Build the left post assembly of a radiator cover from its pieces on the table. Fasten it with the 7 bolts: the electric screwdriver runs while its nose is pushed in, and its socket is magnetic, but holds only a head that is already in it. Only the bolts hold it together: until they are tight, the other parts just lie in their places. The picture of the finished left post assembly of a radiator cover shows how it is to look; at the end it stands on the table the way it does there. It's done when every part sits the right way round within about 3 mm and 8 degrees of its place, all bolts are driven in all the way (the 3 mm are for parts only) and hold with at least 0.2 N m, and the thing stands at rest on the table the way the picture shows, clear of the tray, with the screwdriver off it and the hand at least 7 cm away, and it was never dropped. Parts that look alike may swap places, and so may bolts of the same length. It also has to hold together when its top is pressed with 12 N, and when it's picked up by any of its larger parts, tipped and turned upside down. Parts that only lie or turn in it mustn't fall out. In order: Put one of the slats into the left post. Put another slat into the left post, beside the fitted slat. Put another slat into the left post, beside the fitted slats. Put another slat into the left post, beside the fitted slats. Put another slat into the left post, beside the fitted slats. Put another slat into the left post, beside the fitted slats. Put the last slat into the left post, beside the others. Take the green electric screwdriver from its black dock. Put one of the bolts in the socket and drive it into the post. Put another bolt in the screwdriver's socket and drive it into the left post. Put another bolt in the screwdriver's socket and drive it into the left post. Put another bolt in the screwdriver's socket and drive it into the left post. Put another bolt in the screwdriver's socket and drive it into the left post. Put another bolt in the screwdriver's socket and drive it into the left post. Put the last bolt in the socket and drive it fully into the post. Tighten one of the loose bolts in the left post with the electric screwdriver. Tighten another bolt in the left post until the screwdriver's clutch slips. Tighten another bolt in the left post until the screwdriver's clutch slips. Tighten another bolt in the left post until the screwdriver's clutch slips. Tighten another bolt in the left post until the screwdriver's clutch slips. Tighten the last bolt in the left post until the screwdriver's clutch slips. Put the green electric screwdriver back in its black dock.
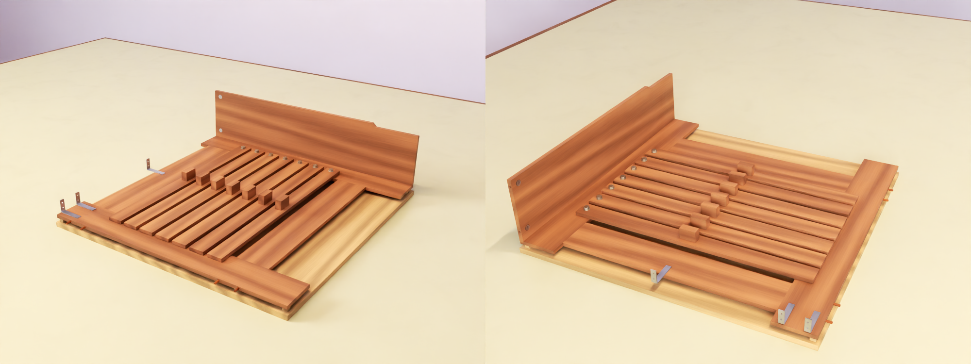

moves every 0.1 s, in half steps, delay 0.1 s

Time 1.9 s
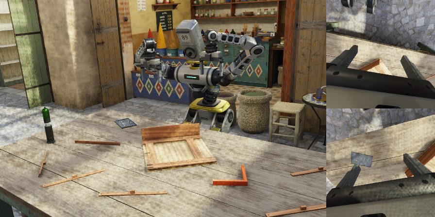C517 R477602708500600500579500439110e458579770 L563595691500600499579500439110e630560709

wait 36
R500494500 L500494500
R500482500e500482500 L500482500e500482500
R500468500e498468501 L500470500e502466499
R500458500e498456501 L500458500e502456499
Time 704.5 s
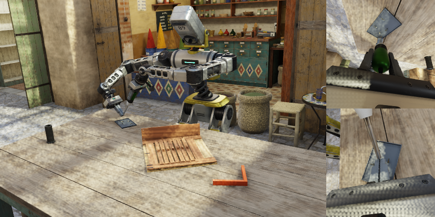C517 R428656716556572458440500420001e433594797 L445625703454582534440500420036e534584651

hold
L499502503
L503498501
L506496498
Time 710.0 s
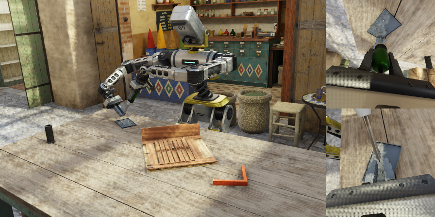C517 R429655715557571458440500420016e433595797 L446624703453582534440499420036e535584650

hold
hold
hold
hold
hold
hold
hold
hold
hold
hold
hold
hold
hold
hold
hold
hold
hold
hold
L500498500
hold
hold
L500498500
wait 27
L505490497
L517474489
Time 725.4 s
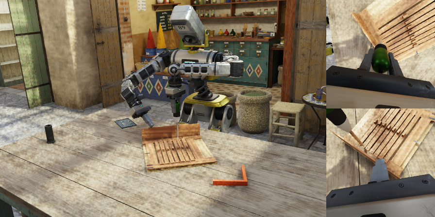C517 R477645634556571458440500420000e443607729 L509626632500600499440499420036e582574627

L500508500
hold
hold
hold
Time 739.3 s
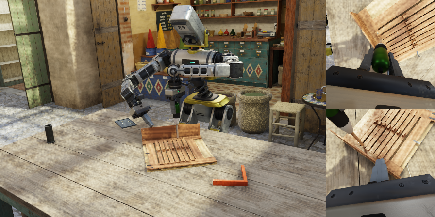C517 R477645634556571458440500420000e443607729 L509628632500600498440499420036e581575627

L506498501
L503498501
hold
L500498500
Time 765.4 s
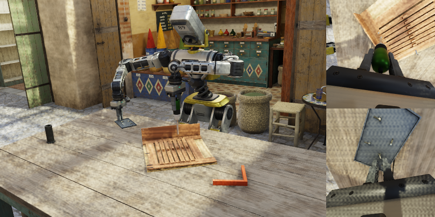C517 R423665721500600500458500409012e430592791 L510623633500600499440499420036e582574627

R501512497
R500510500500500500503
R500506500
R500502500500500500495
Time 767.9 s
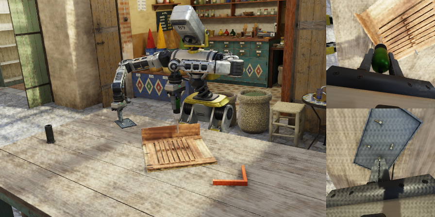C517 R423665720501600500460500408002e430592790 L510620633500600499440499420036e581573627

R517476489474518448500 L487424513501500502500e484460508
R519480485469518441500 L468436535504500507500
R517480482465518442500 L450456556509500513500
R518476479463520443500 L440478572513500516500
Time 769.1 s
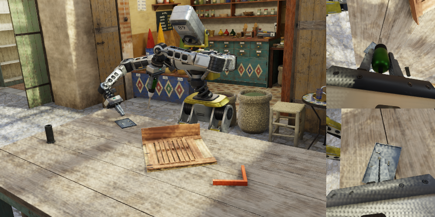C517 R429655714557570457440500420002e432591797 L475601672470593521440499420036e556568636

L434496578515500519500
L430498576515500519500
L432508572512500518500
L442528561510500515500e461522525
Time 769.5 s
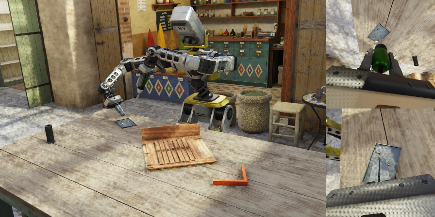C517 R429654714557570457440500420002e432591797 L462601687460586530440500420036e547571640

L458546546507500510500
L476554522503500505500
L488558510
L488556510501500502500
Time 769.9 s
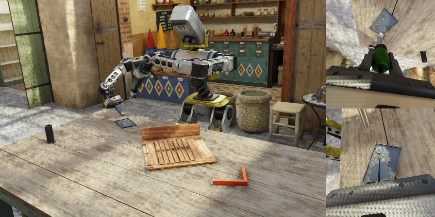C517 R429655714557570457440500420002e432590796 L452610698453582534440499420036e541577645

L485548514
L486536511
L488524508
hold
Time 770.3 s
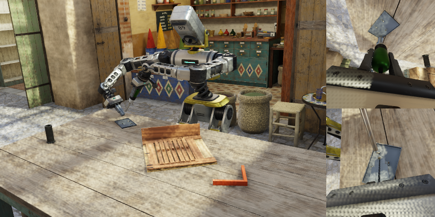C517 R429655714557570457440500420002e432590796 L449621700453581535440499420036e538583647

L498500501
hold
hold
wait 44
L497502499
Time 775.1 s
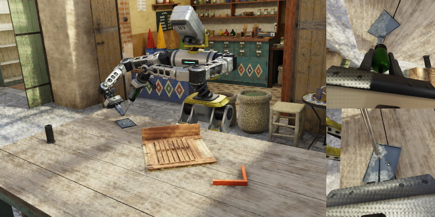C517 R429654714557570457440500420002e432590796 L448622701453581535440499420036e538584648

L494506502
L493506504
L495502503
L497502502
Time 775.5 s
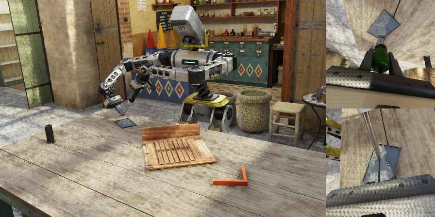C517 R429655714557570457440500420002e432590796 L447623701453581535440499420036e537584648

L498502501
R500498500 L499500503
L498500504
L497498502
L497500499
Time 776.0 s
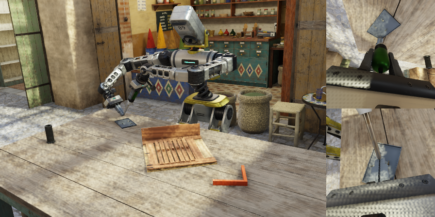C517 R429655715556571457440500420002e432590796 L447623702453581535440499420036e536585649

L501500497
L503502498
L503502501
L504502502
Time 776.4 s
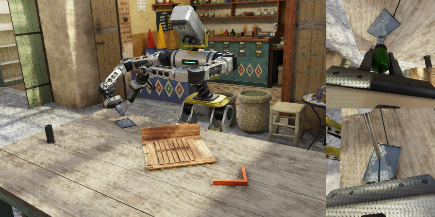C517 R429655715556571457440500420002e432590796 L447623701453581535440499420036e536585649

hold
L500498504
L499498506
L496498505
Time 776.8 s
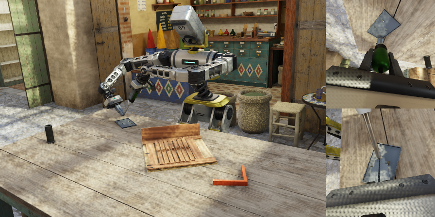C517 R429655715557571457440500420002e432590796 L447624702453581535440499420036e537585648

L496498500
L494498499
L498500497e500494500
Re501504502
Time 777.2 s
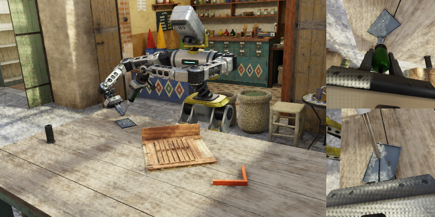C517 R429655715556571457440500420002e432590796 L447623702453581535440499420036e536584649

L502502499
L503502501
L499500503
L498504504
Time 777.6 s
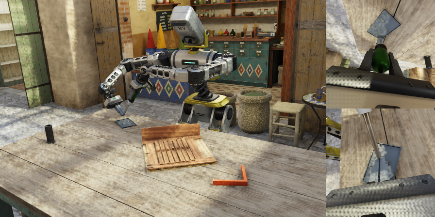C517 R429654715557571457440500420002e432591797 L447623702453581535440499420036e537585649

L493508504e494496506
L493510504
L493508504
L496508505
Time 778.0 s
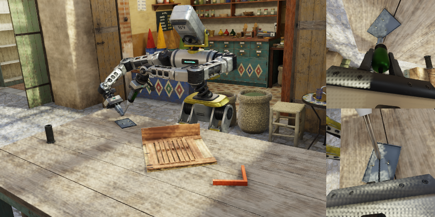C517 R429655715556571457440500420001e432590796 L446624702453581535440499420036e536584649

hold
hold
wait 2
L500502500
L502498499
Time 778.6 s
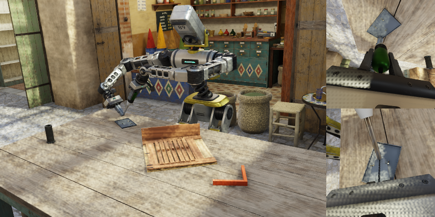C517 R429655715556571457440500420002e432590796 L446625702453581535440499420036e536584650

L503498498
L504498500
hold
hold
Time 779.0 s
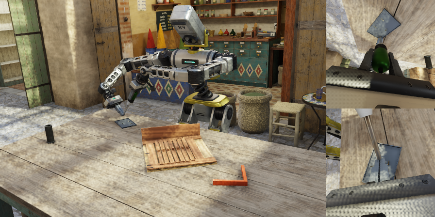C517 R429655715556571457440500420002e432590796 L446624702452581535440499420036e536584649

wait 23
L502498499
hold
hold
hold
hold
hold
hold
hold
hold
hold
hold
hold
hold
hold
hold
hold
hold
hold
hold
hold
hold
R500500500500500500514
hold
hold
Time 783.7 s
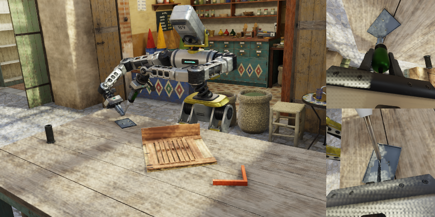C517 R429655714557570457440500420016e432590796 L447624702453581535440499420036e536584649

hold
hold
hold
hold
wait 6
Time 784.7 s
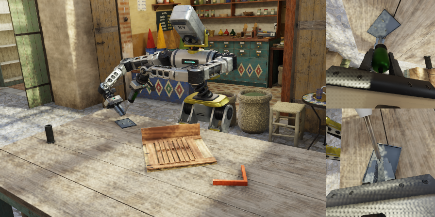C517 R429655714557570457440500420016e432590796 L447624702453581535440499420036e536584649

hold
hold
hold
hold
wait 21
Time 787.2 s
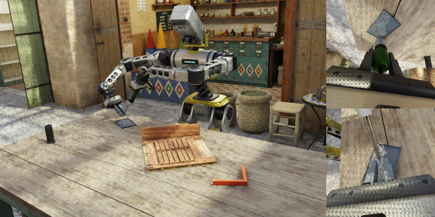C517 R429655714557570457440500420016e432590796 L447624702453581535440499420036e536584649

hold
hold
hold
hold
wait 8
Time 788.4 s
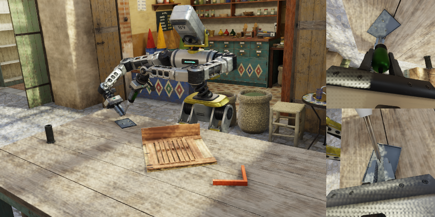C517 R429655714557570457440500420016e432590796 L447624702453581535440499420036e536584649

L502496499
L510482493
L517464486
L521454484
L519448485
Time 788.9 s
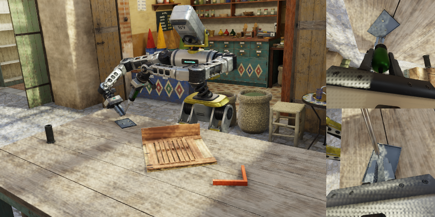C517 R429655714557570457440500420016e432590796 L449620700453581535440499420036e538582647

L512434490
R503500498 L511426491
R511498484 L529440467496500493500e518456488
R520494465500500500503 L551462436489500486500
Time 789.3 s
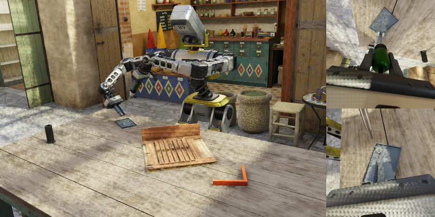C517 R429655714557570457440500420016e432590796 L452607698453581535440499420036e540576645

R532488446 L562480419486500483500
R538486433501500502493 L564492418486500483500
R542486425 L564500416486500483500
R544482421500500500491 L565500413488500482500e548484474
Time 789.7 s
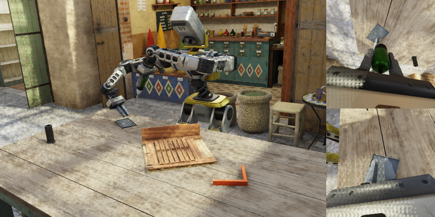C517 R437652701556571458440500420012e430595788 L466601680465590525440499420036e551569638

R550482423 L565500413488500482500
R552482421 L565498413486500483500
R552482419 L567500412485500481500
R551482417 L567502412485500481500e543486486
